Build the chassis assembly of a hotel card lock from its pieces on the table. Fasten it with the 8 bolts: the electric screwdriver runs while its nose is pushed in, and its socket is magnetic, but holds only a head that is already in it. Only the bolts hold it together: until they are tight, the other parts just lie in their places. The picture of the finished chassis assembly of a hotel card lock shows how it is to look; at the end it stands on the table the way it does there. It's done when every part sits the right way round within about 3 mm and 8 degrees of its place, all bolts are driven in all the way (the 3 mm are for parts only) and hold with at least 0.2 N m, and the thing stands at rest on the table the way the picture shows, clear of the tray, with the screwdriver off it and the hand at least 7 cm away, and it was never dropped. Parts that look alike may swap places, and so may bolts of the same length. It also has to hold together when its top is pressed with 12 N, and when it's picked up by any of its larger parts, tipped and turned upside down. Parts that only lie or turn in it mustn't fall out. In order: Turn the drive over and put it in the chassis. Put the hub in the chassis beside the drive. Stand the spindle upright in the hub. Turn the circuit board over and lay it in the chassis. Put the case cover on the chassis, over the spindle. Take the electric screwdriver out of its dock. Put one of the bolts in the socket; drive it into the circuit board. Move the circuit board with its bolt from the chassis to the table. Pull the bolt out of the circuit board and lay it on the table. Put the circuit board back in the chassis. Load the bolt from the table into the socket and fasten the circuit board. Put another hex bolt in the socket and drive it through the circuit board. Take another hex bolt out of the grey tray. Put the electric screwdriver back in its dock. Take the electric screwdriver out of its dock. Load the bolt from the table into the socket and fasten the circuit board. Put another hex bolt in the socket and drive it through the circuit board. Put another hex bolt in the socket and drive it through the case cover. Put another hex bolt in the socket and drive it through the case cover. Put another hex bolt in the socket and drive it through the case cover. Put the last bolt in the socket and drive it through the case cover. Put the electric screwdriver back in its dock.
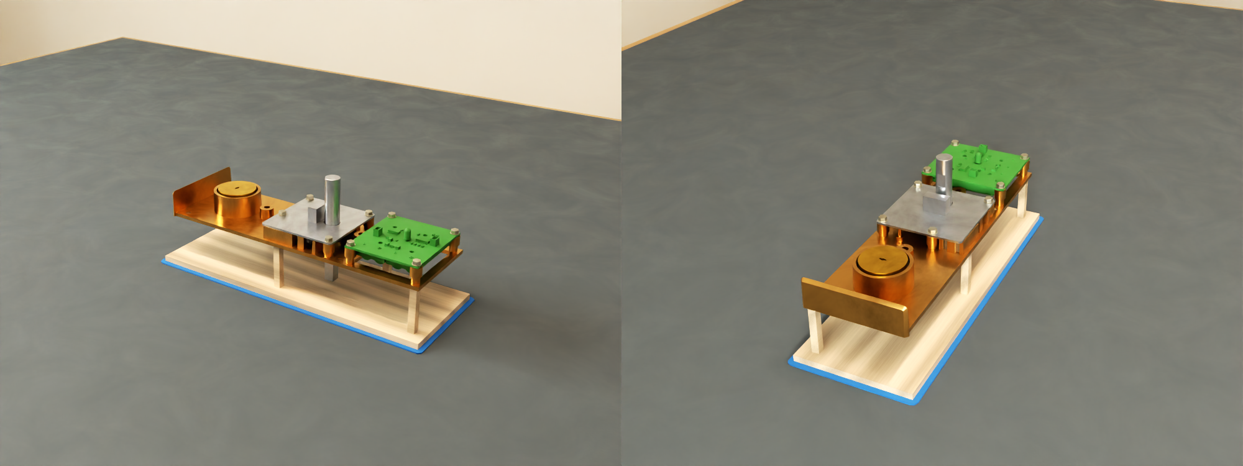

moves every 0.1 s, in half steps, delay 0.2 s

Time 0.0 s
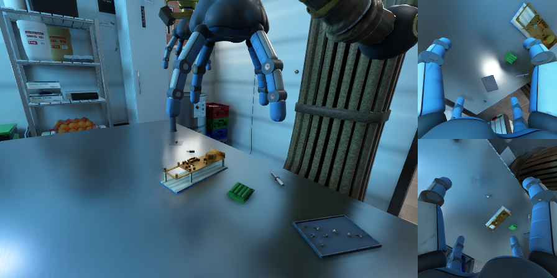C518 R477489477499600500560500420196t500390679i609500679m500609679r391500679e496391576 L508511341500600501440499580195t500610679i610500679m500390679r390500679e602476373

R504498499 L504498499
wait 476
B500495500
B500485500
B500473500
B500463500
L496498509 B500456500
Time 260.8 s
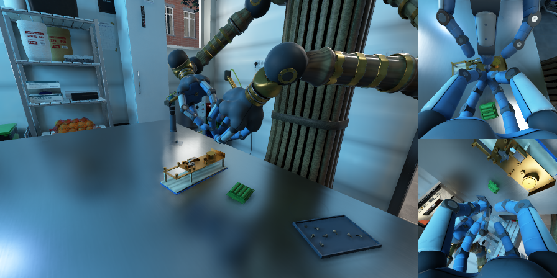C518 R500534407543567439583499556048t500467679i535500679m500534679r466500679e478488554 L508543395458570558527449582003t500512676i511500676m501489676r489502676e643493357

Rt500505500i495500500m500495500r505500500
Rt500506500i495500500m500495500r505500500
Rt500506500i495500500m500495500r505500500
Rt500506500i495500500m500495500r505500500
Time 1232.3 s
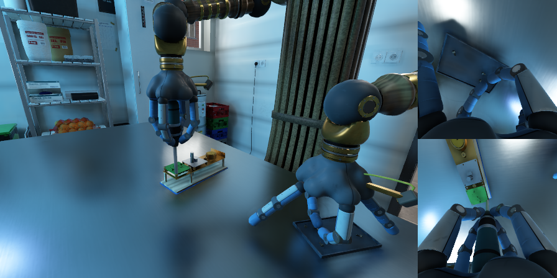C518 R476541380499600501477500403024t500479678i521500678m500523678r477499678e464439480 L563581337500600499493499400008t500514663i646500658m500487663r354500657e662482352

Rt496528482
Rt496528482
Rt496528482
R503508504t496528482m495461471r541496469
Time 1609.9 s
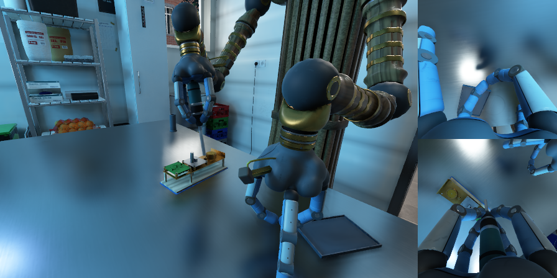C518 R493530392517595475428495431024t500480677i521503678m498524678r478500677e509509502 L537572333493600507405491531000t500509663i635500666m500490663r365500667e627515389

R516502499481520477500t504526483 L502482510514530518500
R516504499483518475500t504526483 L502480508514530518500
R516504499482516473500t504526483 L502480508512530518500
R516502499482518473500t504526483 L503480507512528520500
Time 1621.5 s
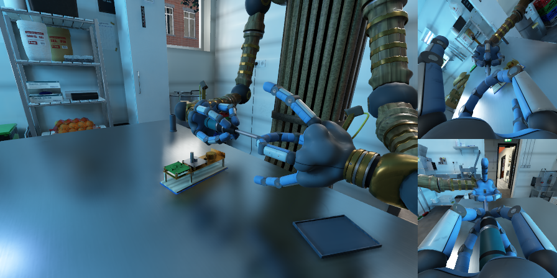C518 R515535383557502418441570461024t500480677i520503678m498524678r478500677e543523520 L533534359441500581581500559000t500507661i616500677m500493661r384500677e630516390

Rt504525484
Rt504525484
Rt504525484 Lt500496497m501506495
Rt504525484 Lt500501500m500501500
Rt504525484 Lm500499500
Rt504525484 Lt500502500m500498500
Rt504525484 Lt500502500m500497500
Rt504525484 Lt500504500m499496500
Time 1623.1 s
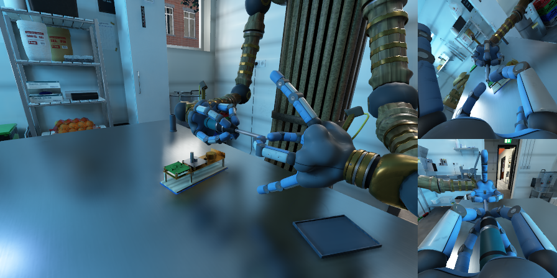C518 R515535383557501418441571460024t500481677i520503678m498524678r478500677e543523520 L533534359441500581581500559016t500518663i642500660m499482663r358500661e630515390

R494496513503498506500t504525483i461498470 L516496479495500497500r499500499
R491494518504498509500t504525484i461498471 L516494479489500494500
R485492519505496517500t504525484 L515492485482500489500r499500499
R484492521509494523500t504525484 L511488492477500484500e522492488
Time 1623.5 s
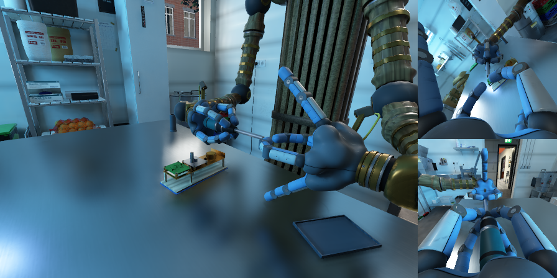C518 R514535384557503418440570460024t500481677i520503678m498524678r478500677e543524520 L536534355441503581581500559015t500517663i646500657m499483663r356500659e632514387

R482490524512494528500t504525483i461499470 L507486495472500483500r497500497e529490482
R486490521513492534500t504525483 L507486495470502481500r497500497e530488478
R485488519513492536500t504525484 L505486495470502481500r497500497e532486475
R485488519513492534500t504525484 L503486495470500481500r495500496e533482473
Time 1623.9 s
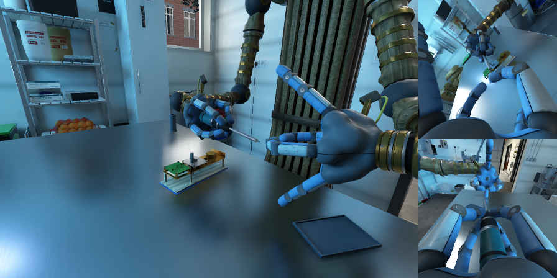C518 R511534389558519421429560462024t500481677i520503678m498524678r478500677e542523520 L538532352443525578581502559015t500517663i646500657m499483663r357500660e638513385

R485488519513492534500t504525484 L505488495470502481500e533480469
R485488519513492534500t504525484 L506488497470502481500r497500497e532476465
R485488519513492534500t504525484 L506486497470502481500e535470461
R486488521513492534500t504525484 L506486497470502481500
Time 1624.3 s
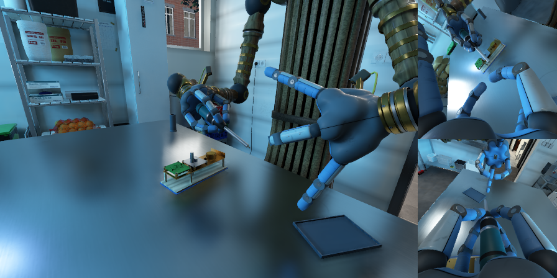C518 R507533393555542427418543463024t500481677i520503678m498524678r478500677e539523519 L539531350449550570582504557015t500517663i646500657m499483663r354500657e645509379

R488490521515492534500t504525484 L504486497470502481500e521470459
R487490519515490534500t504525484 L502486500470502481500e527460450
R487488519514488532500t504525484 L504488499470502479500
R485488519516486531500t504525484e463490489 L504488497470504479500e506466458
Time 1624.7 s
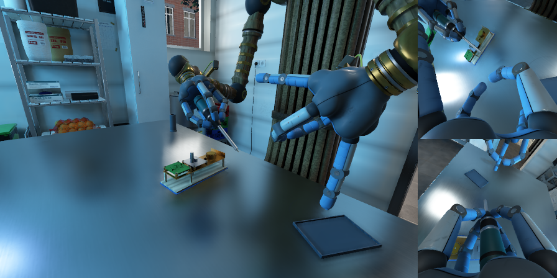C518 R504532397545562436411525461024t500481677i520503678m498524678r478500677e536522518 L540529349459572556583504555015t500517663i646500657m499483663r354500657e652502370

R485490519518484529500t504525484 L504488497470504481500
R485490519519482527500t504525484 L504488499472504481500e499460453
R487490519519480525500t504525484 L502488500471502479500e503444440
R485490519519480525500t504525484 L504490497471502479500e497442442
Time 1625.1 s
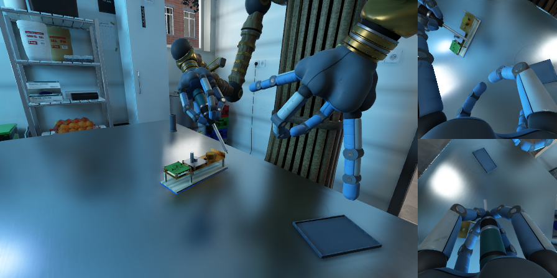C518 R500531401535578449412510454024t500481677i520503678m498524678r478500677e528519515 L541528347472588538585504552015t500517663i646500657m499483663r354500657e653494361

R487490517519480527500t504525484 L504490499471504479500e487442445
R487488517519482527500t504525484 L504490499471504479500e482434440
R489490518519482525500t504525484 L502488500472504481500e480428439
R489490518521480524500t504525484e456478482 L502490500477502484500e479428445
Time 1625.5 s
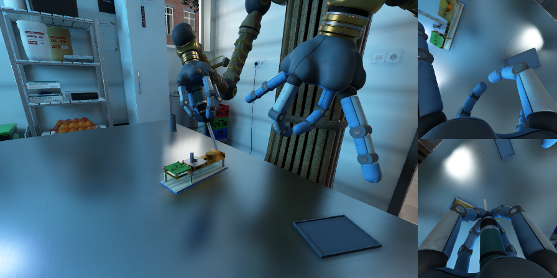C518 R497530405525591466419500442024t500481677i520503678m498524678r478500677e520516511 L542527345488598518587501550015t500517663i646500657m499483663r354500657e651481348

R489490516519480525500t504525484e432468495 L502492502483502487500e478444459
R489490516517482525500t504525484i461499471e410458509 L502494502488502492500
R489498518516484521500t504525484e413456513 L502496502493502495500
R489506516516488517500t504525484e436462506
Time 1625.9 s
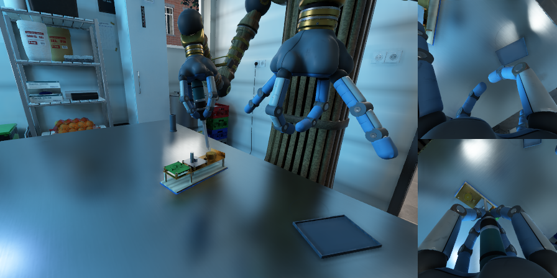C518 R494529409511598482429495430024t500481677i520503678m498524678r478500677e507510510 L543526344500600502588500548015t500517663i646500657m499483663r354500657e648469340

R492512512511490512500t504525484e460474502
R498516509507492507500t504525484e474484505
R499516506t504525484e483490505
R501512504t504525484e485492507
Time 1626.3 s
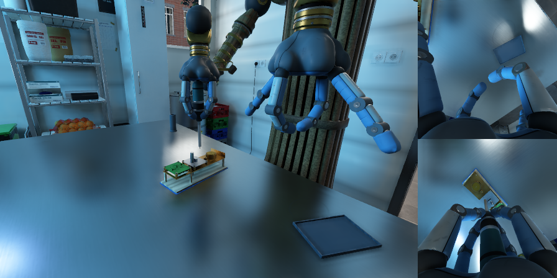C518 R491531411499600492436494423024t500481677i520503678m498524678r478500677e498504512 L543525344501600500588499548015t500517663i646500657m499483663r354500657e647469340

R499506504500500500500t504525484
R498500502t504525484
Rt504525484
Rt504525484
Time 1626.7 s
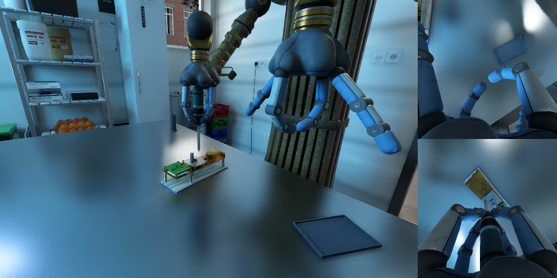C518 R491534412499600494437494423024t500481677i520503678m498524678r478500677e496504513 L543525344501600500588499548015t500517663i646500657m499483663r354500657e647469340

Rt504525484
Rt504525484
Rt504525484
Rt504525484
Rt504525484
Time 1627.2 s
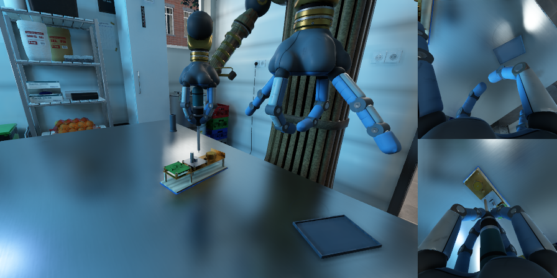C518 R491534412499600494437494423024t500481677i520503678m498524678r478500677e496504513 L543525344501600500588499548015t500517663i646500657m499483663r354500657e647469340

Rt504525484
Rt504525484
Rt504525484
Rt504525484
Rt504525484
Rt504525484
Rt504525484
Rt504525484
Rt504525484
Rt504525484
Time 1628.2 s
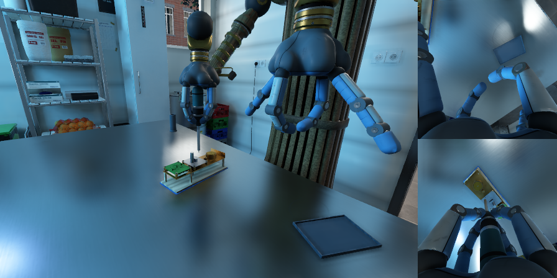C518 R491534412499600494437494423024t500481677i520503678m498524678r478500677e496504513 L543525344501600500588499548015t500517663i646500657m499483663r354500657e647469340

Rt504525484
Rt504525484
Rt504525484
Rt504525484
Rt504525484
Rt504525484m502459470
Rt504525484
Rt504525484
Rt504525484
Rt504525484
Rt504525484
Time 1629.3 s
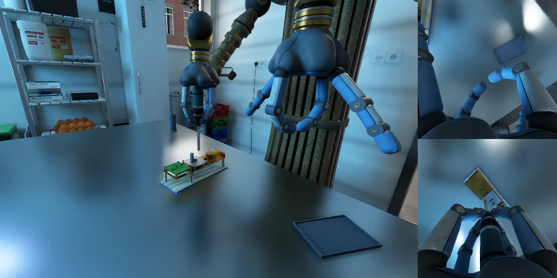C518 R491534412499600494437494423024t500481677i520503678m498524678r478500677e496504513 L543525344501600500588499548015t500517663i646500657m499483663r354500657e647469340

Rt504525484
Rt504525484
Rt504525484
Rt504525484
Rt504525484
Rt504525484
Rt504524484
Rt504524484
Rt504525484
Rt504525484
Rt504525484
Rt504524484
Rt504524484
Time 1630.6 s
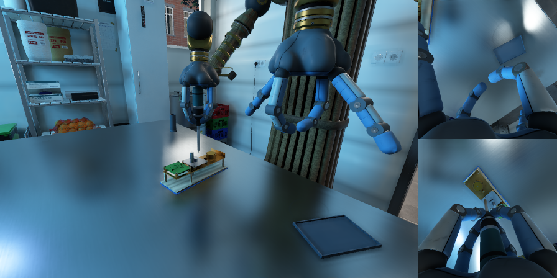C518 R491534412499600494437494423024t500481677i520503678m498524678r478500677e496504513 L543525344501600500588499548015t500517663i646500657m499483663r354500657e647469340

Rt504525484
Rt504525484
Rt504524484
Rt504524484
Rt504525484
Rt504525484
Rt504524484
Rt504524484
Rt504524484
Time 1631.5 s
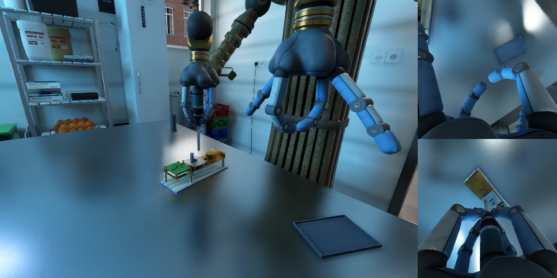C518 R491534412499600494437494423024t500481677i520503678m498524678r478500677e496504513 L543525344501600500588499548015t500517663i646500657m499483663r354500657e647469340

Rt504525484
Rt504525484
Rt504524484
R501498504t504524484
R502506502t504524484e493494503
R502516500t504524484e487492507
R500520502t504524484e487492507
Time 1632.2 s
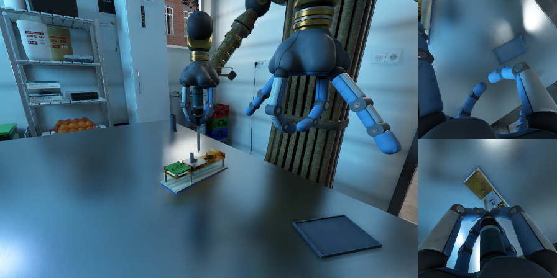C518 R491535412499600494437494423024t500481677i520503678m498524678r478500677e496503514 L543525344501600500588499548015t500517663i646500657m499483663r354500657e647469340

R500518502t504524484e487494509
R500508502498500500500t504524484e485490507
R500502502t504524484e482488503
R501500504t504524484e480486502
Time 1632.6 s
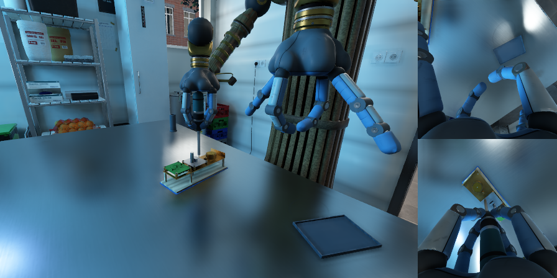C518 R491539411499600494437494423024t500481677i520503678m498524678r478500677e493502516 L543525344501600500588499548015t500517663i646500657m499483663r354500657e647469340

R501500504t504524484e482486501
R501502504t504524484
R501504504t504524484
Rt504524484
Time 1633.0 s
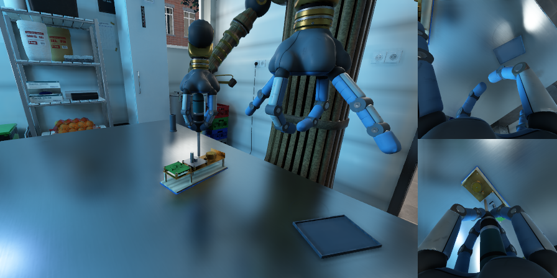C518 R491540411498600493437494423023t500481677i520503678m498524678r478500677e490500517 L543525344501600500588499548015t500517663i646500657m499483663r354500657e647469340

Rt504524484
R500502502t504524484
Rt504524484
Rt505524484
Rt505524484
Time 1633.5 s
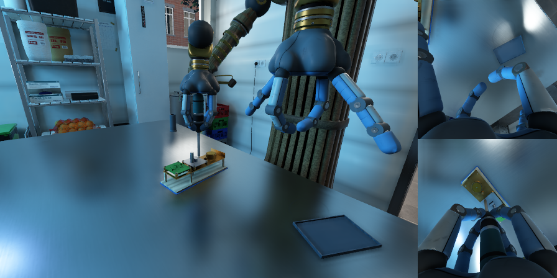C518 R491540411499600493437494423023t500481677i520503678m498524678r478500677e490500517 L543525344501600500588499548015t500517663i646500657m499483663r354500657e647469340

Rt505524484r537501472
Rt505524484
Rt505524484
Rt505524484
Rt505524484
Rt505524484
Rt505524484
Rt505524484
Rt505524484
Rt505524484
Rt505524484
Rt505524484
Rt505524484
Rt505524484
Rt505524484
Rt505524484
Rt505524484
Rt505524484
Rt505524484
R501498504t505524484
Rt505524484
Rt505524484
R503496504t505524484
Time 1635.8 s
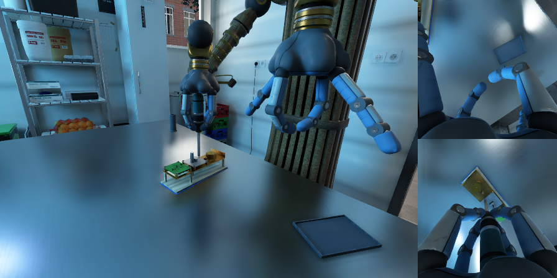C518 R491540411499600493437494423024t500481677i520503678m498524678r478500677e490500517 L543525344501600500588499548015t500517663i646500657m499483663r354500657e647469340

Rt505524484
R503496506t505524484
Rt505524484
Rt505524484
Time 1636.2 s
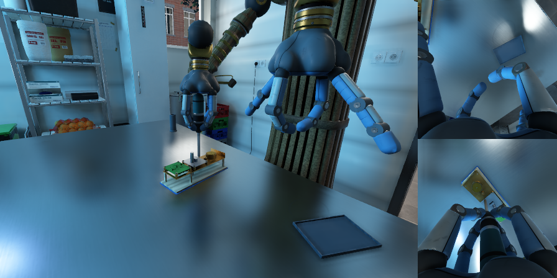C518 R491540411498600493437494423024t500481677i520503678m498524678r478500677e491500517 L543525344501600500588499548015t500517663i646500657m499483663r354500657e647469340

Rt505524484
Rt505524484
R500496502t505524484
R500498502t505524484
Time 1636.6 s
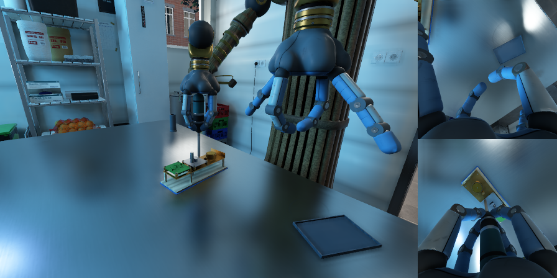C518 R491540412498600493437493423024t500481677i520503678m498524678r478500677e491500517 L543525344501600500588499548015t500517663i646500657m499483663r354500657e647469340

R500500502t505524484
Rt505524484
Rt505524484
Rt505524485
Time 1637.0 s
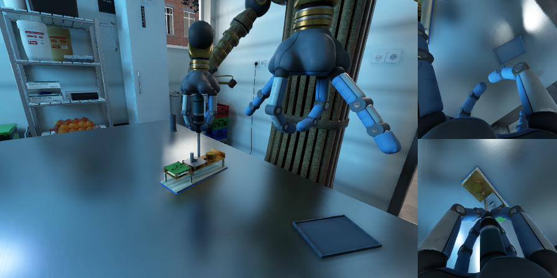C518 R491541411498600493437494423023t500481677i520503678m498524678r478500677e491500517 L543525344501600500588499548015t500517663i646500657m499483663r354500657e647469340

Rt505524485
Rt505524484
Rt505524484
Rt505524484
Rt505524484
Rt505524484
Rt505524484
Rt505524484
Rt505524484
R501500504t505524484
R501504504t505524485
R501508504t505524485
R500510502t505524485
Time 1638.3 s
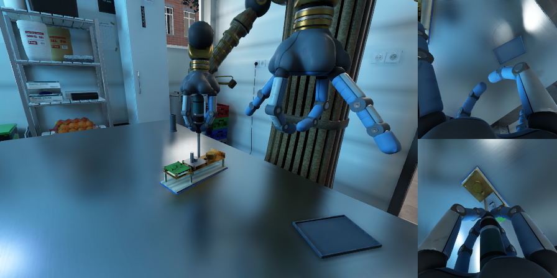C518 R491541411498600493437494423023t500481677i520503678m498523678r478500677e491501517 L543525344501600500588499548015t500517663i646500657m499483663r354500657e647469340

R500506502t505524485
Rt505524485
R501506504t505524485
R501508504t505524485
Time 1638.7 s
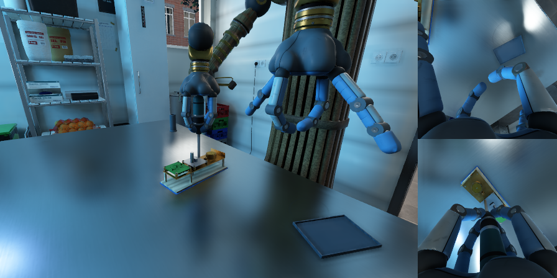C518 R491542411498600493437493423023t500481677i520503678m498523678r478500677e491501517 L543525344501600500588499548015t500517663i646500657m499483663r354500657e647469340

Rt505524485
Rt505524484
R500508502t505524485
Rt505524485
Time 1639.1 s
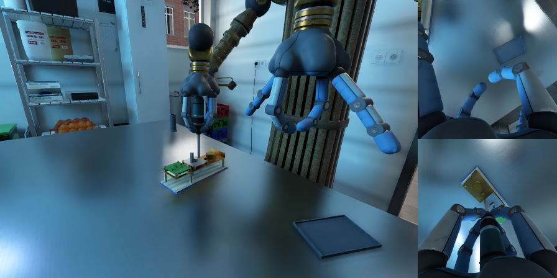C518 R491542411498600493437493423023t500481677i520503677m498523678r478500677e491501518 L543525344501600500588499548015t500517663i646500657m499483663r354500657e647469340

Rt505524485r536502473
Rt505524485
Rt505524485
Rt505524485
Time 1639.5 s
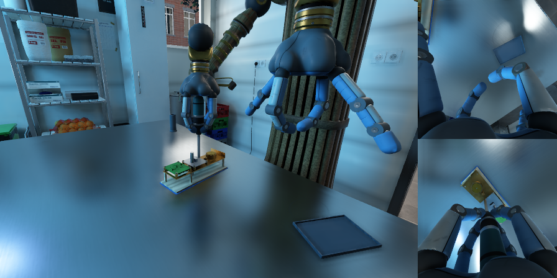C518 R491542411498600493437494423023t500481677i520503677m498523678r478500677e491501517 L543525344501600500588499548015t500517663i646500657m499483663r354500657e647469340

R501508504t505524485
Rt505524485
Rt505524485
R500508502t505524485
